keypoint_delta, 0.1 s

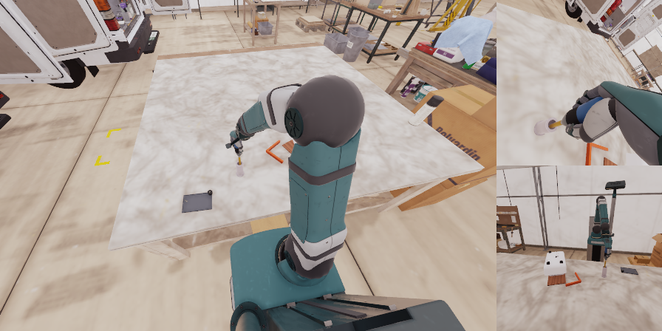R -45 588 532, 9 99 -5, -46 8 89, 28, tips 16 26 124, 24 70 125, 7 69 125. Base. Camera 800, 0 80 59, 100 0 0

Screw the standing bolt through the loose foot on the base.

R487463494494501514506498486t502529489i498485496m500487495 B500500500
